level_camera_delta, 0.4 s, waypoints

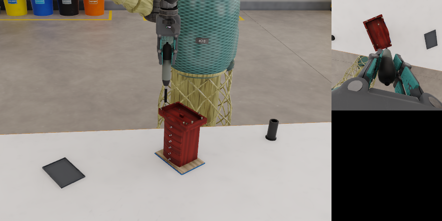R 17 451 1199, 0 100 -1, -100 0 -4, 30. Base. Camera 854, 1 49 87, 100 -3 0

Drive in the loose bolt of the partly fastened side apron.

R500490501500500500470 B500500500
